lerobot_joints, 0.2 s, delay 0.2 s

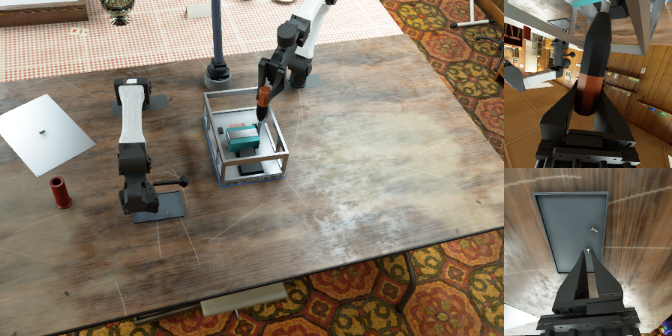R joints -9 52 50 78 90 74, 530 -329 789, 0 0 -100, 99 13 0, 12. L joints 43 -31 136 3 91 1, 318 58 963, 70 -64 -32, 68 74 -1, 34. Camera 1401 -410 2071, -58 25 -78, 29 95 9
{"right_j1.pos": -8.7, "right_j2.pos": 52.4, "right_j3.pos": 49.8, "right_j4.pos": 77.9, "right_j5.pos": 90.0, "right_j6.pos": 73.7, "right_grip.pos": 16, "left_j1.pos": 43.5, "left_j2.pos": -30.9, "left_j3.pos": 136.5, "left_j4.pos": 3.3, "left_j5.pos": 90.8, "left_j6.pos": 0.8, "left_grip.pos": 45}

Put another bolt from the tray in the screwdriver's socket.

{"right_j1.pos": -9.9, "right_j2.pos": 53.8, "right_j3.pos": 47.0, "right_j4.pos": 79.7, "right_j5.pos": 88.6, "right_j6.pos": 72.5, "right_grip.pos": 16, "left_j1.pos": 43.5, "left_j2.pos": -30.9, "left_j3.pos": 136.5, "left_j4.pos": 3.3, "left_j5.pos": 90.8, "left_j6.pos": 0.8, "left_grip.pos": 32}
